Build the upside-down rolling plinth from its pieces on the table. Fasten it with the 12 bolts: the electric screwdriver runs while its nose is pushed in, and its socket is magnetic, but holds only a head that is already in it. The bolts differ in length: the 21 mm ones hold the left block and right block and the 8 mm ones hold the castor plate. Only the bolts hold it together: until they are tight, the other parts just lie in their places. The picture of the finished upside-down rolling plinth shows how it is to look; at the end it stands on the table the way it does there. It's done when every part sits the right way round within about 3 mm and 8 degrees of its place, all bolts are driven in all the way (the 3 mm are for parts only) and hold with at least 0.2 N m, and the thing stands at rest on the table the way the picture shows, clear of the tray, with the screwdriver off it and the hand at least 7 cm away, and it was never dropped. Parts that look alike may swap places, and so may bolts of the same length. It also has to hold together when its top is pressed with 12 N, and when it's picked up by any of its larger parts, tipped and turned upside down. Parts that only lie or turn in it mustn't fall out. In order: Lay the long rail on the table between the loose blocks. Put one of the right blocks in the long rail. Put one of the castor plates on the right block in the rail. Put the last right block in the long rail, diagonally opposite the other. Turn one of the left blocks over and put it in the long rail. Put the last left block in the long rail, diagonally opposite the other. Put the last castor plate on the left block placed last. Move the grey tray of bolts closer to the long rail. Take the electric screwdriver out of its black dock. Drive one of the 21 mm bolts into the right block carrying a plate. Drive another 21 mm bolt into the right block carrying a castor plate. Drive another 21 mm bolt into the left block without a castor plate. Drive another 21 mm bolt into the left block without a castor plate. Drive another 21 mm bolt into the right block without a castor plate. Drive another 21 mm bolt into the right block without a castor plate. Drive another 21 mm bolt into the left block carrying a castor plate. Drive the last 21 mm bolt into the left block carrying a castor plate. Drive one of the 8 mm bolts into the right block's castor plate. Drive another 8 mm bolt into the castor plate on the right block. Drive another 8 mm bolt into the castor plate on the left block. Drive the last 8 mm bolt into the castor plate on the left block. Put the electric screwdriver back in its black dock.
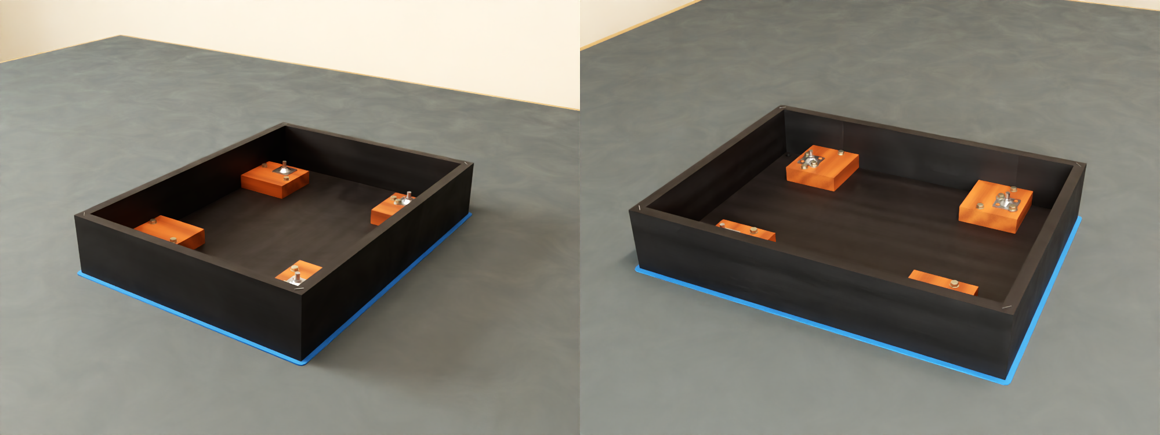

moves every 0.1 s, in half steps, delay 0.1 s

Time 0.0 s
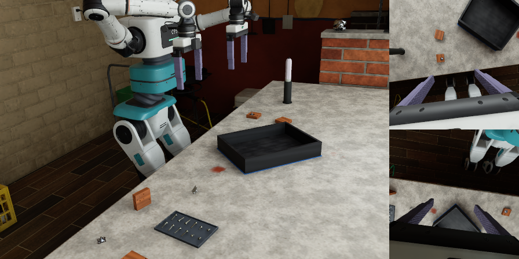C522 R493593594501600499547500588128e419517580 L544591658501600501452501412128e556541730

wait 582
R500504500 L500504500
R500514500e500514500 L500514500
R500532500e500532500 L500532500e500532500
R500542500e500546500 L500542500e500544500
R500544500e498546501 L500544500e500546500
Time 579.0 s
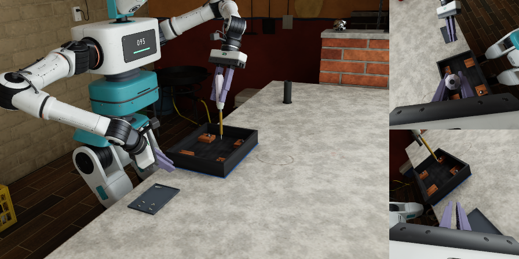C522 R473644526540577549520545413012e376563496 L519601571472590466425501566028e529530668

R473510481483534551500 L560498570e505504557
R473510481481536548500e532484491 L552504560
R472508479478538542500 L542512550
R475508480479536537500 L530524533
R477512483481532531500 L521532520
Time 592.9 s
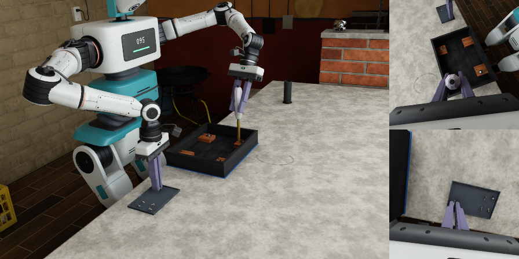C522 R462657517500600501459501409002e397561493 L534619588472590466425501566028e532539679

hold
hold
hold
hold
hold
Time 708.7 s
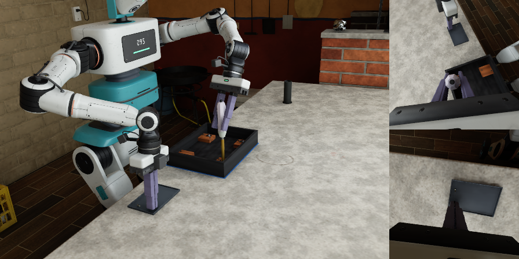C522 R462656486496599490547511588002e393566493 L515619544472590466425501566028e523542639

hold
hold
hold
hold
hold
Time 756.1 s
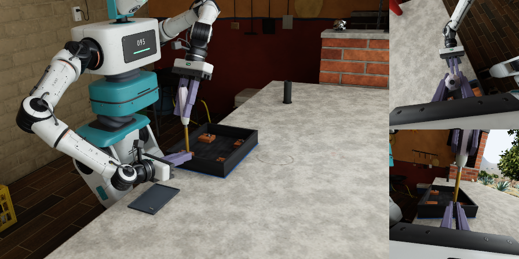C522 R489638537566514574575499434011e386582497 L485601533472590467425501566029e511529629

hold
R497500499 L503498501
R494500497 L504496503
R491500489495500498500 L511496512
R490500483486498496500 L521496525
R488502479475496493500 L536498544
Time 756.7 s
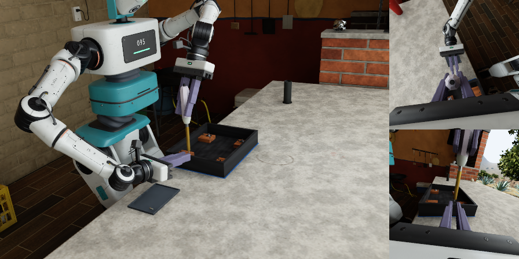C522 R487639535565517574575495434011e385580497 L488600535472590467425501566029e513528631

R485504474466496492500 L548500560
R484506468455494489500 L559502568
R484506463446488487500 L566506568
R484508463443484489500 L571508568
R484512463443482489500 L573508572
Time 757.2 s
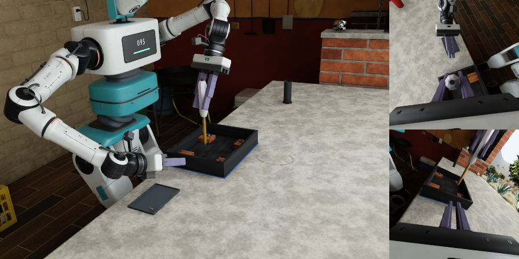C522 R483640525562542566578460452011e378572496 L504602553472590466425501566029e523528649

R484512463443480489500 L572506574
R484512463444478490500 L567502577
R481510462445474492500e493474499 L567502577
R481510462447472495500 L568506576
R481510462448470497500 L564512569
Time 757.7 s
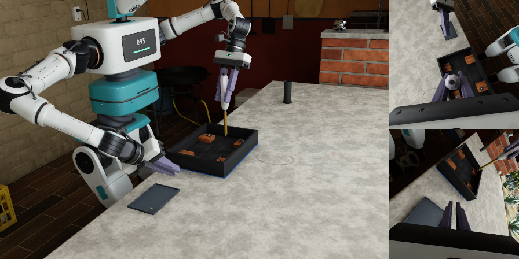C522 R478643514554568550579439498011e375565496 L524603574472590466425501566029e529531669

R479510463449466499500 L558516562
R480506461450464501500 L546518545
R482506460451462502500 L531526531
R481508458453460506500 L518530515
R481506458454458508500 L506528503
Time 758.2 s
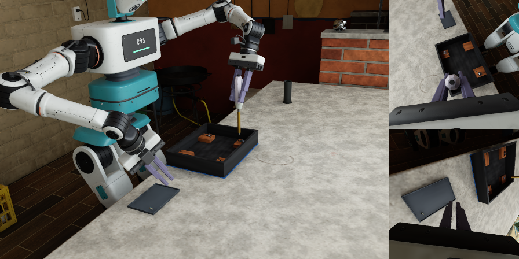C522 R473645503539588529570452553011e376563496 L535610586472590467425501566029e531536678

R481504458458458510500 L500520500
R480504461459458514500 L497510499
R480506461460456515500 L500504500
R479506459463454516500
R481506462469460518500
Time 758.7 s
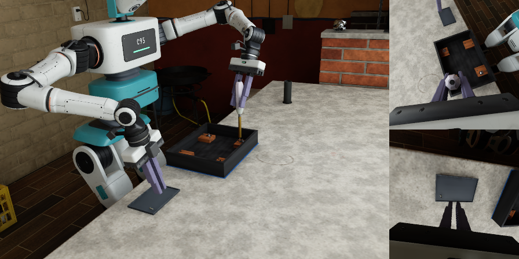C522 R468647492520598505542487590011e381563495 L535614586472590467425501566029e532537677

R483508470472466516500
R487510477480474514500e519496496
R491512484487482510500
R494510490491490505500
R495508496497496502500
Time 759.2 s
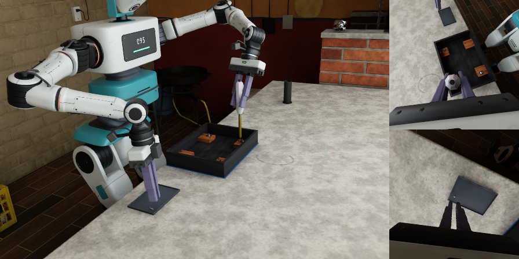C522 R465649486510599491521507598011e385563494 L535614586472590467425501566029e532537677

R499504498
hold
hold
hold
hold
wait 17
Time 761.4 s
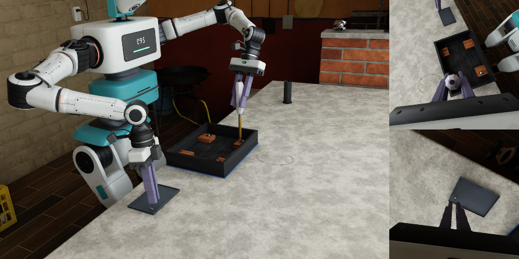C522 R465650486510599491520507598011e385563494 L535614586472590467425501566029e532537677

hold
hold
hold
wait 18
L500500500
L499502498
